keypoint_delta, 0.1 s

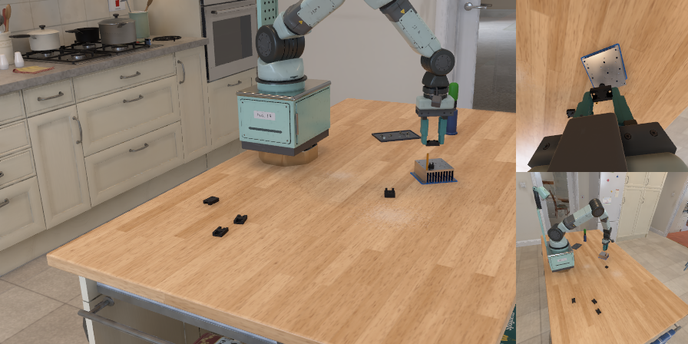R 474 520 1658, -1 100 1, 100 1 -5, 37. Camera 642, -1 34 94, 100 4 0

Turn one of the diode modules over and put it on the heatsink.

R525524512510500495490500506
